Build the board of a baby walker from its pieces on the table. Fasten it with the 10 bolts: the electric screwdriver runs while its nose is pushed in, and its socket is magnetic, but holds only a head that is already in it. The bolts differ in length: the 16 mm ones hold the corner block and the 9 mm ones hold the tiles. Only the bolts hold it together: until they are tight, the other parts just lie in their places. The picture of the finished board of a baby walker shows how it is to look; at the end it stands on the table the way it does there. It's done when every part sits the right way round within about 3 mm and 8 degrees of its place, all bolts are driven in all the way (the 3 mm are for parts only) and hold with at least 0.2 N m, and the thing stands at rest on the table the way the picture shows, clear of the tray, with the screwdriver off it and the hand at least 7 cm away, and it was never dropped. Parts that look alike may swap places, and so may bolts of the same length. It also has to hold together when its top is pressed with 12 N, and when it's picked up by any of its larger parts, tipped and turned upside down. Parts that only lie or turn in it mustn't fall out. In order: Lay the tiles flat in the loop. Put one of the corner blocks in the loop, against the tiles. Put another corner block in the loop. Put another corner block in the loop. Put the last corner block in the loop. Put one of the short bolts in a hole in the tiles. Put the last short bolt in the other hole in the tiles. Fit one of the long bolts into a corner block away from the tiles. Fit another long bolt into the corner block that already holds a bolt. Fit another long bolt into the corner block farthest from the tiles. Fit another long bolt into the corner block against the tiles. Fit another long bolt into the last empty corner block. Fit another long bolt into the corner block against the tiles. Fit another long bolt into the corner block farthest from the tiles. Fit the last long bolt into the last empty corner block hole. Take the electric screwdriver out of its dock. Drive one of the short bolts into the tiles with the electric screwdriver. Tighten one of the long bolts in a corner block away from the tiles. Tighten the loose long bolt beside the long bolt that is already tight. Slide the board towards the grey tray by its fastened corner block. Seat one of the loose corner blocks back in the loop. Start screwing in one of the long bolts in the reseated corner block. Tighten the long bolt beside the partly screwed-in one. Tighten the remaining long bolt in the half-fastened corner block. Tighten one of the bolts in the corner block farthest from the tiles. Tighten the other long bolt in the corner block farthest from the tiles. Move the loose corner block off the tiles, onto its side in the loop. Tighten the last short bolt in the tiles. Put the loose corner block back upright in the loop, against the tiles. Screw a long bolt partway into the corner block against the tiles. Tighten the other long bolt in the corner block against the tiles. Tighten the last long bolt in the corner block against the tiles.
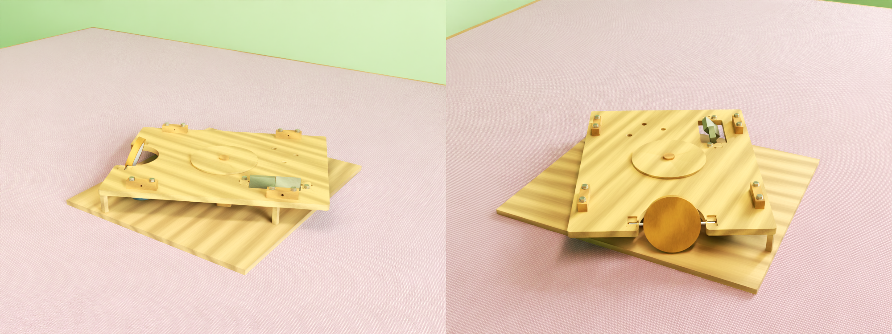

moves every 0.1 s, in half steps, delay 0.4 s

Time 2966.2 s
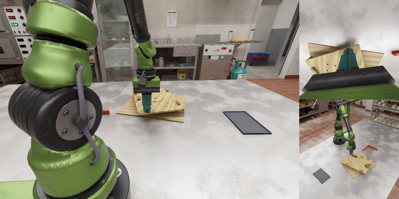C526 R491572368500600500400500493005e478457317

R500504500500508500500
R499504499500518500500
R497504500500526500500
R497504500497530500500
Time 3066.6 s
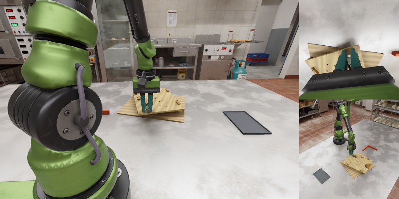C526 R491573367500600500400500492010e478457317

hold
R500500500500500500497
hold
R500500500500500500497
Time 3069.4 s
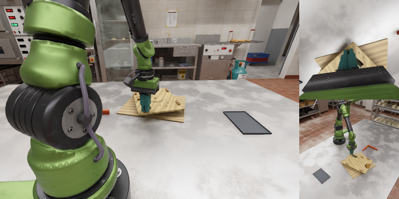C526 R490573368500600500407500537005e475457318

R499502499499530499500
R497502500500532500500
R497502500500532500500
R497500500500532500500
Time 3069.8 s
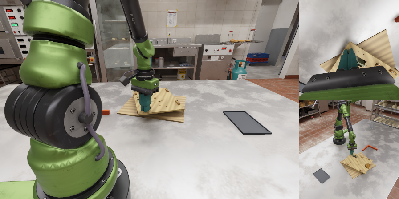C526 R490573368499600500420499560005e474457319

R499500499499532501500
R500500500499530501500
R500500503497530500500
R500500503499532499500
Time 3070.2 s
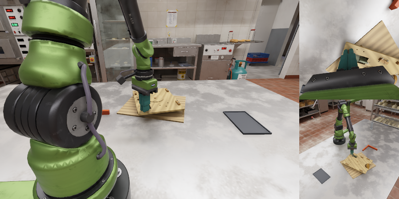C526 R489573368500600501436499577005e473457319

R500500503500532500500
R501500501500526500500
R501500501500518500500
R500500500501510499500
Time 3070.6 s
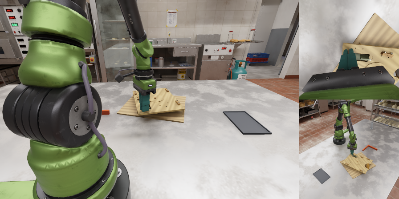C526 R489573369499600500455500589005e472457320

hold
hold
hold
hold
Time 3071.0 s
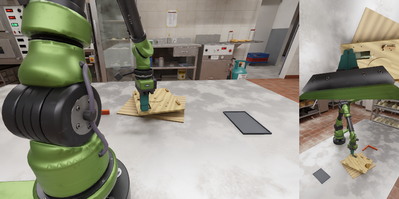C526 R489573369499600500473500596005e471457321

R500500500500502500514
R500500500500502500508
hold
hold
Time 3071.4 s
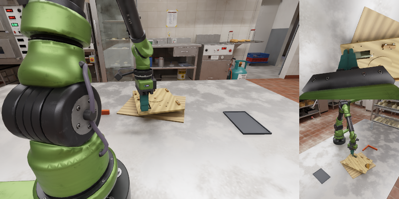C526 R489573369500600500475499597005e471457320

hold
hold
R500500500499498499500
R501498501500492500500
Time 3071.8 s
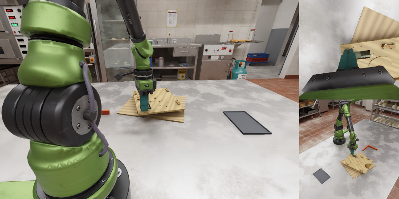C526 R489573369500600500475499597005e471457320

R503498500500484500500
R501498499500476500500
R501500499500468500500
R503500497500462500500
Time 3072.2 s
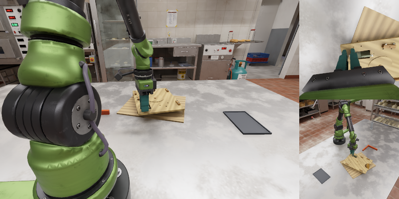C526 R489573369500600500475500597013e471457320

R503502497500462500500
R501502496500462500500
R500500497500462500500
R501500499500462500500
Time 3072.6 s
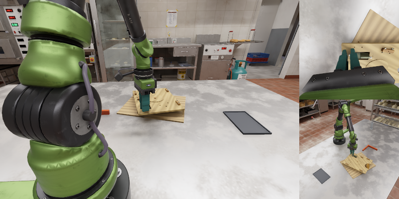C526 R489572369500600500459500591013e471457320

R501502499500464500500
R503502497500464500500
R503500497500462500500
R503500500500462500500
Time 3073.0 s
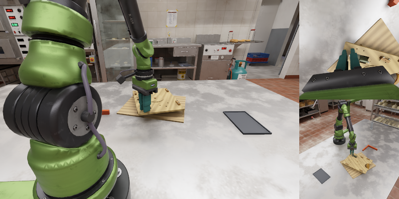C526 R490572368500600500435500576013e473457319

R503500500500462500500
R503500497500464500500
R503500497500464500500
R503500500500462500500
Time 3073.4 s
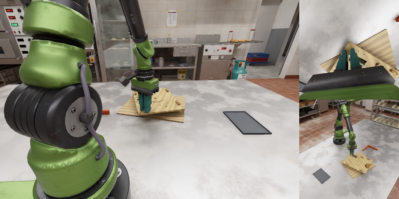C526 R490573368500600500417500555013e474457319

R503500500500462500500
R503500500500462500500
R504500498500464500500
R503500500500470500500
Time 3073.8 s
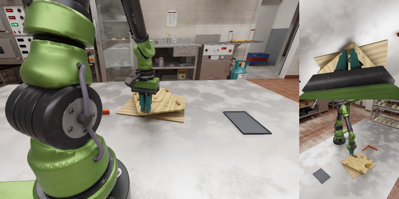C526 R490573367500600500405500530013e475457318

R501500501500478500500
R501500501500488500500
hold
hold
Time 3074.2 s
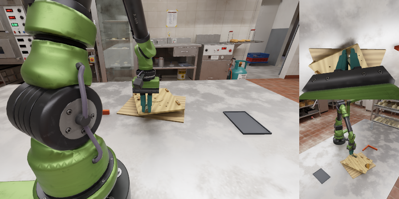C526 R491573367500600500400500503013e477457318

hold
hold
hold
hold
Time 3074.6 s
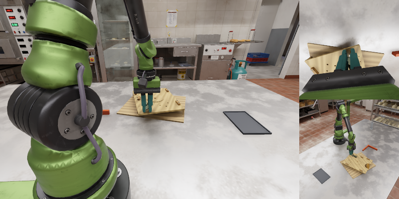C526 R492573367499600500400499492013e477457318

hold
hold
hold
hold
hold
hold
hold
R499498499
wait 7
R500502500
hold
hold
hold
hold
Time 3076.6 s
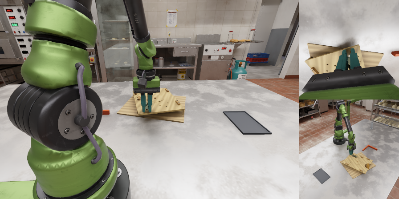C526 R491572367499600500400499492013e477457318

hold
R500500500500500500497
hold
hold
hold
R500500500500500500497
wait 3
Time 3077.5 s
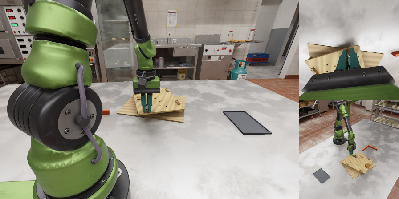C526 R491573367499600500400499492010e477457318

R500500500500500500497
hold
hold
R500500500500500500506
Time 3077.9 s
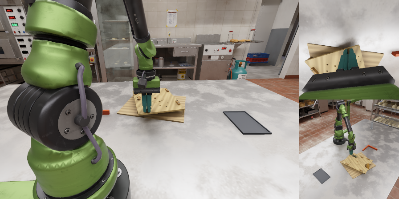C526 R491573367500600500400500492006e477457318

hold
hold
hold
hold
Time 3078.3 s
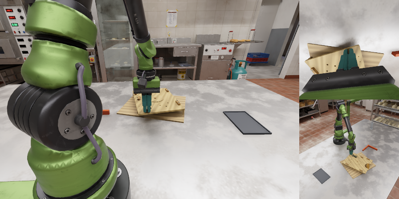C526 R491573367500600500400500492005e477457318

hold
hold
hold
hold
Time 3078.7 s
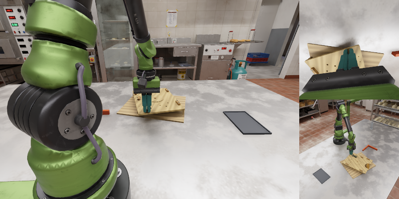C526 R491573367500600500400500492005e477457318

hold
hold
R500502500500502500500
R500502500500508500500
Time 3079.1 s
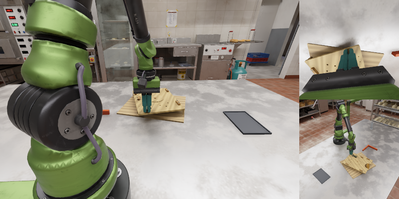C526 R491573367500600500400500492005e477457318

R500502500500516500500
R499502501500524500500
R499502501500530500500
R499502501500532500500
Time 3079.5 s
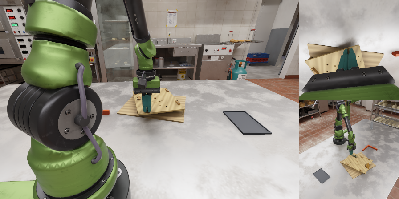C526 R491573367500600500400500493005e477457318

R499500501500532500500
R500502500500532500500
R500502500500532500500
R500502500499532499500
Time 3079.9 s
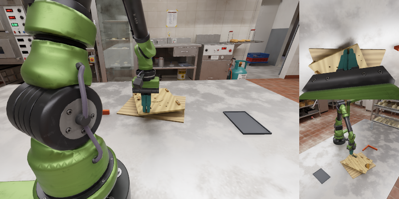C526 R491573367499600500400499509005e476457318

R500502500499532499500
R499502501500532500500
R499502501500532500500
R499504501500532500500
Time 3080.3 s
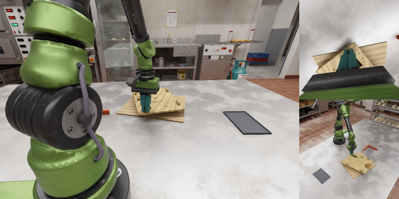C526 R490573367499600500405499532005e475457318

R499504501500532500500
R499504501500532500500
R500504503499532499500
R500504503500532500500
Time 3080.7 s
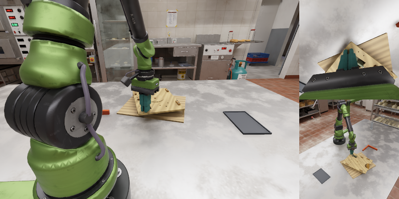C526 R490573368499600500415500553005e474457319

R500504503500532500500
R502504504500532500500
R502504504500532500500
R502504504501532499500
